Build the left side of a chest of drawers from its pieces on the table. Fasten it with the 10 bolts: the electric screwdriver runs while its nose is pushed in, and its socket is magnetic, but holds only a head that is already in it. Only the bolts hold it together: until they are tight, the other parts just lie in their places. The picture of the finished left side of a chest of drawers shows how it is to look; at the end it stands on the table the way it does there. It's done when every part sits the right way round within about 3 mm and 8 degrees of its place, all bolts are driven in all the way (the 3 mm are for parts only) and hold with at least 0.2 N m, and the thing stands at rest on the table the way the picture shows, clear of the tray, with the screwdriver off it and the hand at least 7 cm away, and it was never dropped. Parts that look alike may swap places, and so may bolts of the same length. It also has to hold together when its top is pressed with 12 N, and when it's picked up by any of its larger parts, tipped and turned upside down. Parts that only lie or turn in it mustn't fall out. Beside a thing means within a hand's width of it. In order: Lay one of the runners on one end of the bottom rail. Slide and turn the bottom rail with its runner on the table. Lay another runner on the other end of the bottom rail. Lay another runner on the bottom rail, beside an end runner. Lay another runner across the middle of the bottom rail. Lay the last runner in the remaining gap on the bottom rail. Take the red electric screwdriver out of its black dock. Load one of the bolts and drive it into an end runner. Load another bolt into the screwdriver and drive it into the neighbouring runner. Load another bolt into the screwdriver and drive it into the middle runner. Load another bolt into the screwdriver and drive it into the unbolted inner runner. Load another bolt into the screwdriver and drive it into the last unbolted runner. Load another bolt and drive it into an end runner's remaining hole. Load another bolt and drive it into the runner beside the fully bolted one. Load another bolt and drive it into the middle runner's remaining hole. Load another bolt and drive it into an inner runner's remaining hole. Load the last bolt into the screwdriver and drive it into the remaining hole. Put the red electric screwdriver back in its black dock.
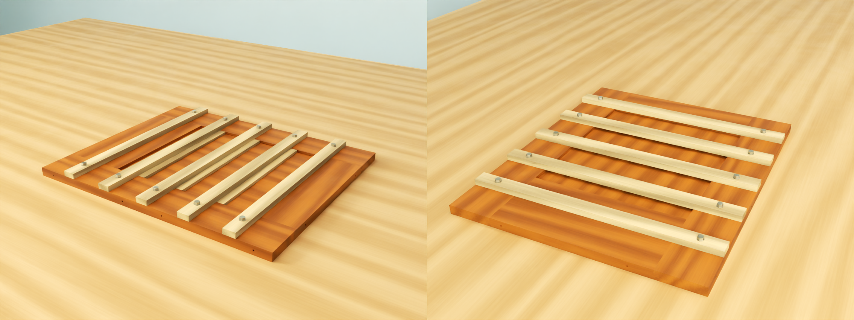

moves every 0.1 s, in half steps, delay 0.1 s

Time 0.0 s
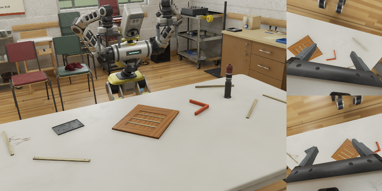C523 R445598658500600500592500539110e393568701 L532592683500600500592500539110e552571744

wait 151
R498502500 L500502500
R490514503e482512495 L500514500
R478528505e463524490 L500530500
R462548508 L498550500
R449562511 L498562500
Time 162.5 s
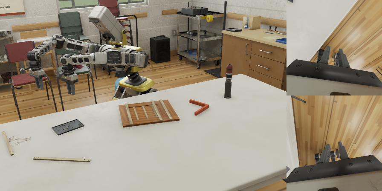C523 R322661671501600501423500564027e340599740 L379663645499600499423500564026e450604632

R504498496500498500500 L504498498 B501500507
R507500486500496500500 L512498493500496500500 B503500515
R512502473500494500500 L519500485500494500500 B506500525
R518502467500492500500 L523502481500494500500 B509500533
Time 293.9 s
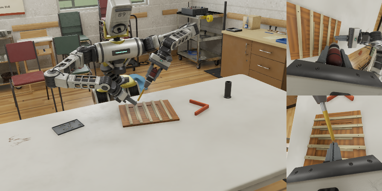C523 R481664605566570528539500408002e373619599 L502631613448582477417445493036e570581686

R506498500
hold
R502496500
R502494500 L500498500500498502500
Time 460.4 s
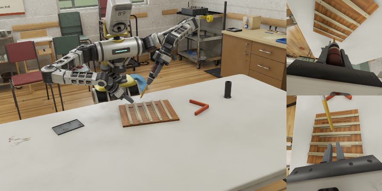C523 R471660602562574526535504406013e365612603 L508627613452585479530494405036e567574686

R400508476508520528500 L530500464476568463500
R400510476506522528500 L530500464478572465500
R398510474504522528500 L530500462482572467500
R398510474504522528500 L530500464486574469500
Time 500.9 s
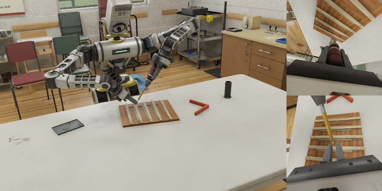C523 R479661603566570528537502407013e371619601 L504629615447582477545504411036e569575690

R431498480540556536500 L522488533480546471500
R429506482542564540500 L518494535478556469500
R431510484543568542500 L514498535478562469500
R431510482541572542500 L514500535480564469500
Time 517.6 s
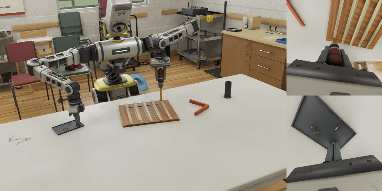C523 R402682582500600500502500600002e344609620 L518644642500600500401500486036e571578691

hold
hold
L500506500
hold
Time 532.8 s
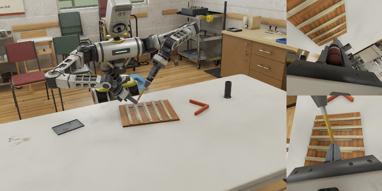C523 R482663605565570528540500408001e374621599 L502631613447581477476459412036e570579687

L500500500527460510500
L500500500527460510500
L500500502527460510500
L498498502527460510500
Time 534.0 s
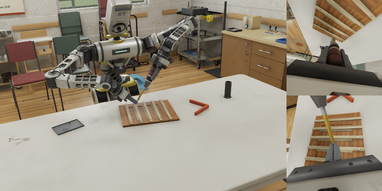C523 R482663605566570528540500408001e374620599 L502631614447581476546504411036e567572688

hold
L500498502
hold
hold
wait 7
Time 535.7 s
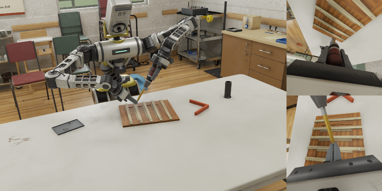C523 R482663605566570529540500408001e374620599 L502631614447581476546504411036e567572688

hold
hold
hold
R498500500
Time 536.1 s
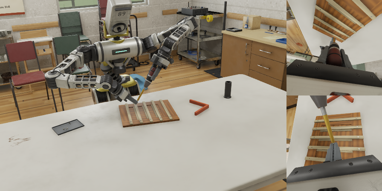C523 R482662605566570529540500408001e374620599 L502631614447581476546504411036e567572688

R498502500 L500498500496508498500
L500498500483528491500
L502498500471548486500
L502498500465556484500
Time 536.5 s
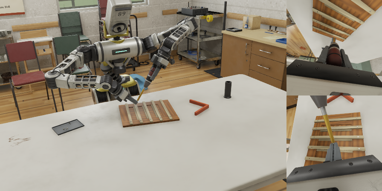C523 R482663605566569529540500408001e374621600 L502631614447582477528491404036e568574687

L502498500463556484500
L502498500463556484500
L502498500469550486500
L502496500484528493500e500502498
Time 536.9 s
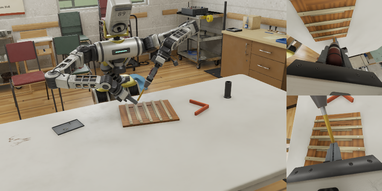C523 R482663605566569528540500408002e374621600 L502631613447582477483463409036e570579687

hold
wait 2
L500498500500500500500
hold
hold
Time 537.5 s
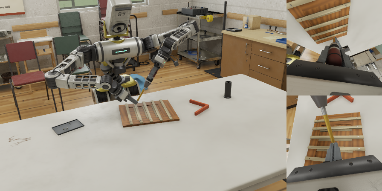C523 R482663605566569528540500408002e374621600 L502631613447582477482463409036e569578687

hold
R500502500500500500515
R500502500500500500511
R500500500
hold
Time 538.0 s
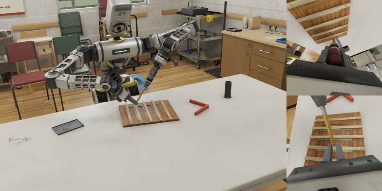C523 R482663605566569529539500408013e374621600 L502631613447582477482463409036e569578687

R498496500 L502496502
R486486495498498500500 L508486506
R467478488494496502500 L515476511498504498500
R439484484482484505500 L513476523493518484500
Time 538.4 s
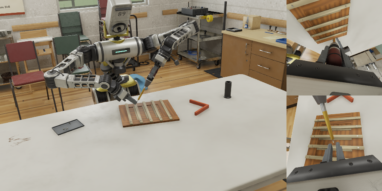C523 R478660603565571528541499409013e371619600 L504629615447582477481463409036e570578689

R415498481470472508500 L510484535488534473500
R403506480462464508500 L503492544488544465500
R399510482461458510500 L501498548488550463500
R397512482461456512500e448474533 L499502548492554462500
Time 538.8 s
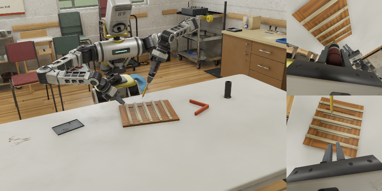C523 R458661599554581523563480425013e359615607 L505627624464592484445465424036e569573690

R399514480463456514500 L499502548494556464500e483474491
R399514480467454516500e458484537 L497502548498558464500
R399512480467452518500 L497500548500558466500
R397516480469450518500 L497508546504556470500
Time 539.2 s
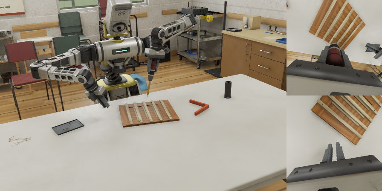C523 R436664595537591516586472458013e349611615 L505628634485599493411484457036e565568688

R399510478473448518500 L499512542506552474500
R397510478475448520500 L500526530505538480500
R397510478477450521500 L501540518503520490500
R397510480479448521500 L500538508502508496500
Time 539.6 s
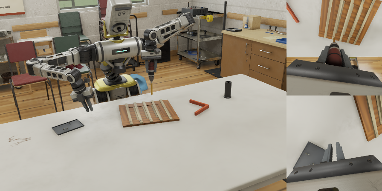C523 R413666590519598508598481499013e342608624 L505634641500600499401499485036e562567684

R399512480481448521500 L498528502
R405518482485450521500 L498514500
R417524483489456521500
R449532489495472514500
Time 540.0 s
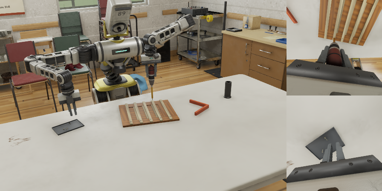C523 R392670586502600501593497536013e337606632 L505638641500600499401500486036e563568682

R480534497
R496522500498498502500
hold
hold
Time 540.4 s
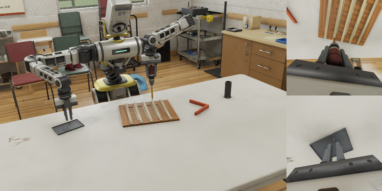C523 R390675585500600500591501541013e337607632 L505638641500600499401500486036e563568682

hold
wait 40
R500506500 L500500498e494496500
R498516500500502500500 L502504496
R498522500 L502506496
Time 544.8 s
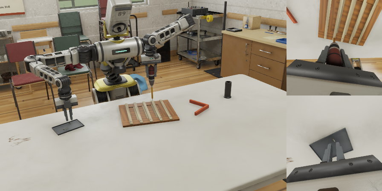C523 R390676585500600500592500540013e337607632 L505638641500600499401500486036e562568682

R500522500500504498500 L502506496
R502518500
R500512500 L500502500
R500508500
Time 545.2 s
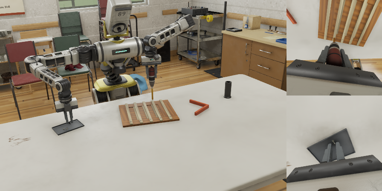C523 R390680585500600500592500539013e337608632 L505640640500600499401500486036e562569682

R500508500 L500502502
R500508500 L500502500
R500508500 L500502500
R500506500
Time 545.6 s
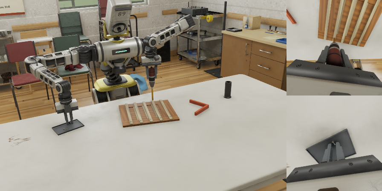C523 R390682585500600500592500539013e337608631 L505641640500600499401500486036e562569681

R500506500 L500500500
L500502500
hold
L500500500
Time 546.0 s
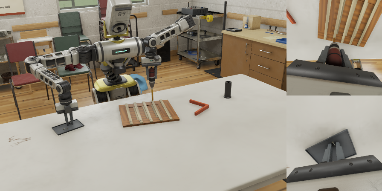C523 R390682585500600500592500539013e337608631 L505641640500600499401500486036e562569681

R500502500500500500487
hold
hold
hold
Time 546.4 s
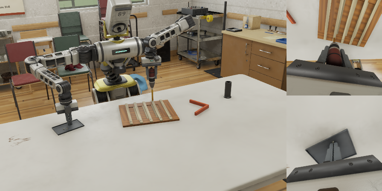C523 R390682585500600500592500539002e337608631 L505641640500600499401500486036e562569681

hold
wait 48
R502488502502502500500 L500500500
R504468504502506498500 L500504500
R527458508504520492500 L500504500
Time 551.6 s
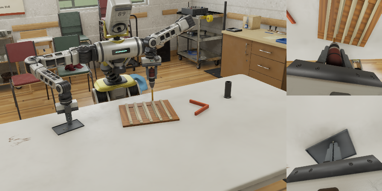C523 R390680585500600501593499538002e337608632 L505642640500600499401500486036e562569681

R563464516509534483500 L500502500
R591478521513544481500 L500502498
R604490526517548481500 L500502498
R608498530519548479500e528508458 L502502498
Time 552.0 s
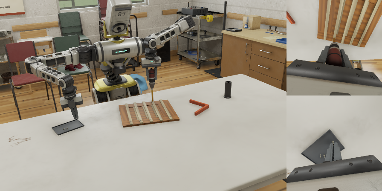C523 R405674589512599506599487511002e340610626 L505642640500600499401500486036e562570681

R608500530519550479500 L502504502
R608500528521550483500 L500506502
R608500526525548482500 L498508502500500498500
R610498525527546482500e543518455 L498508500
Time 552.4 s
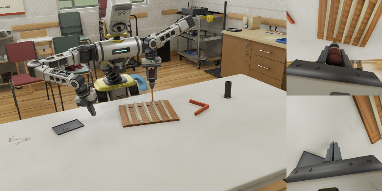C523 R429674596530595513593475472002e348613616 L505643640500600499401500486036e562569680

R610498525527546484500 L500506498
R608496526529546486500 L502506498
R606496526531544486500
R606496526533542486500 L502508500
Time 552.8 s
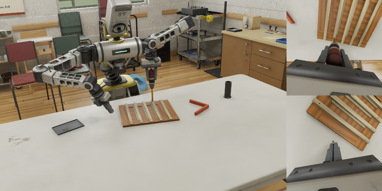C523 R453673602546587520574476437002e360618607 L505643640500600500401500486036e562570680

R608498526535542488500
R608500526537540488500e564526470 L500506502
R606500524537538488500
R579510517530528492500
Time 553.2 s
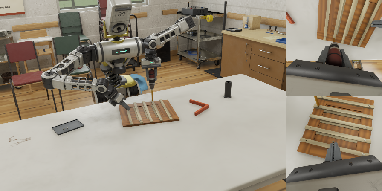C523 R479673608562574527546494411002e374624600 L505643640500600499401500486036e562570680

R541528510516516497500 L500508500
R512530501
R502522498
R500512498
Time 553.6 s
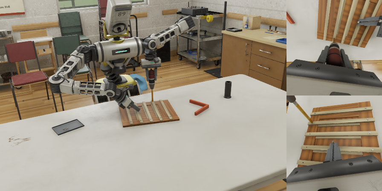C523 R485677610565571528539500408002e378628600 L505644640501600499401501486036e562570680

R498512500500500500500
L502508500
hold
hold
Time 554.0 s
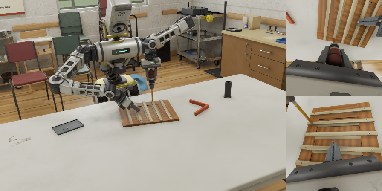C523 R485677610566570528539499408002e377628600 L505644640500600499401500486036e562570680

hold
hold
L500508500
hold
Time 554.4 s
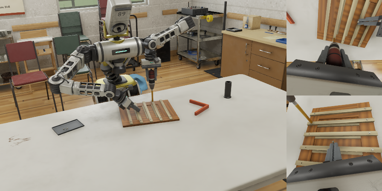C523 R485677610566570528539499408002e377628600 L505644640500600499401500486036e562570680

hold
hold
hold
L502508500
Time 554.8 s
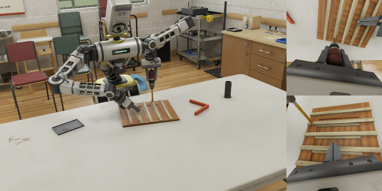C523 R485677610566570528539499408002e377628600 L505644640501600499401500486036e562570680

hold
hold
hold
hold
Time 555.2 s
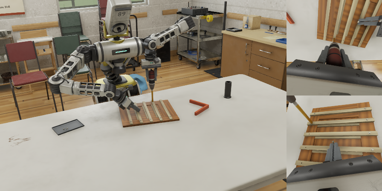C523 R485677610566570528539499408002e377628600 L505644640500600499401500486036e562570680

hold
hold
L500508500
hold
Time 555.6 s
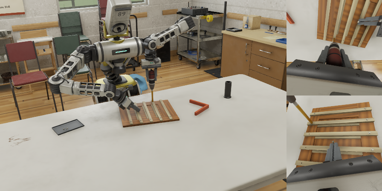C523 R485677610566570528539499408002e377628600 L505644640500600499401500486036e562570680

hold
L502508500
hold
hold
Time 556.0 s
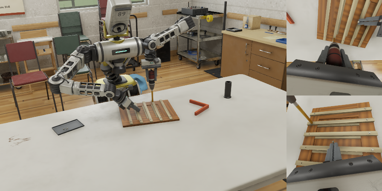C523 R485677610566570528539499408002e377628600 L505644640500600499401500486036e562571680

hold
hold
hold
hold
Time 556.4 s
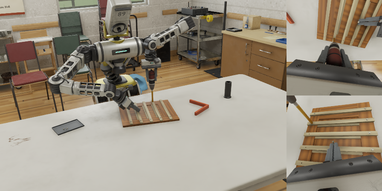C523 R485677610566570528539499408002e377628600 L505645640500600499401500485036e562571680

hold
hold
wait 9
L500506500
L500500500
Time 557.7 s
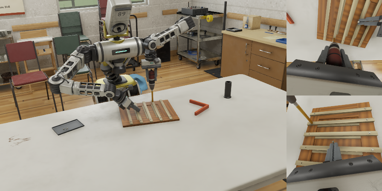C523 R485677610566570528539499408002e377628600 L505645640500600499401500486036e562571680

L500496500
L502492500
L502482500
L500460498
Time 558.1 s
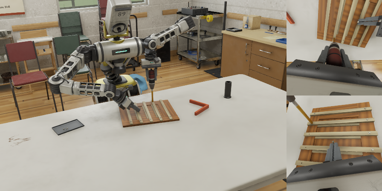C523 R485677610566570528539500408002e377628600 L505642640500600499401500486036e562570681

R498506500 L501446486498500506500
R496488498 L504440460489500525500e522508535
R492464492 L506438434483500543500
R481440479 L507446415477500557500
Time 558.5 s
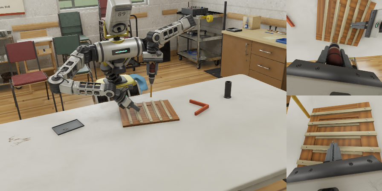C523 R484673609565570528539500408002e377626600 L506630632483598492403482486036e566572687

R474440471 L507466409476500560500
R485464479 L497492420479500547500
R497488490 L484514441484500533500
R502498496 L478526465491500517500
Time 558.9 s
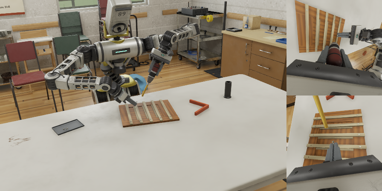C523 R481665604565571528540500408002e373622600 L505628614448583478416446492036e572584688

L479526485496500506500e497506484
L486516497
hold
R500500500
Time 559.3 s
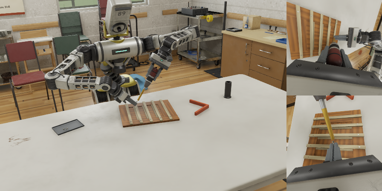C523 R481665604565571528540500408002e374622600 L502631613447582477417445493036e572585686

hold
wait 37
R504496502
R508494502
R506494502
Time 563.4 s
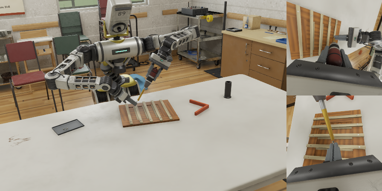C523 R481664605565571528539500408002e374622600 L502631613447582477417445493036e572585685

R504494500 L500498500502496502500
R502496498 L500498502512480505500
R502498498 L500498502523466511500
R502500502 L500500500527460512500
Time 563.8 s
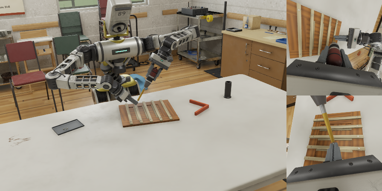C523 R482663604565571528540500408002e375622600 L502631613448582477420443481036e572584686

R502500504 L500500500527460512500
R498498504 L500498502527460512500
R496494500 L500498500527460512500
R500496498 L500500500527458512500
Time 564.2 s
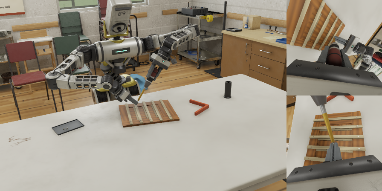C523 R482663605565571528539500408002e375622600 L503631613447582478436444447036e571582686

R504498500 L500500500527458510500e492480502
L500500502527460510500
L498500500527460510500
L498502500527460510500
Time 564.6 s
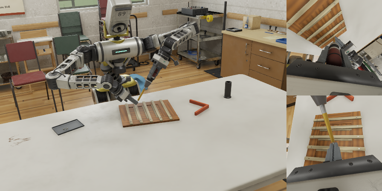C523 R482663605565571528540500408002e375622599 L503631613447582477466455417036e570579687

L498502502527460510500
L500502502527460510500
L500502502527460512500
L500500502527458510500
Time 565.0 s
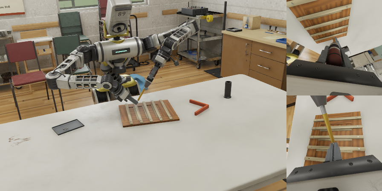C523 R482663605565571528540500408002e375622599 L503631614447582477493469405036e569577688

L498500502527458510500
L498500500527460510500
L500500500527460510500
L500498502529460510500
